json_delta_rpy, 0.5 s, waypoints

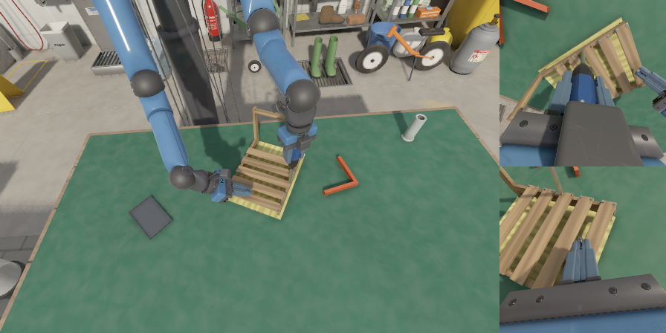R 622 -126 88, 33 71 -62, 90 -43 -1, 2. L 660 30 212, -1 0 -100, -13 -99 0, 34. Base. Camera 994 -290 802, -52 26 -81, 53 85 -6

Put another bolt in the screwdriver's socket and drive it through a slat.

{"right": {"position": {"x": 5.4, "y": 4.3, "z": -15.2}, "rotation": {"roll": 0.2, "pitch": -0.4, "yaw": -0.1}, "grip": 0.04}, "left": {"position": {"x": 0.1, "y": 0.8, "z": -4.9}, "rotation": {"roll": 0.0, "pitch": -0.2, "yaw": 0.0}, "grip": 0.26}, "base": {"forward": 0.3, "left": -0.1, "turn_left": 0.0}}
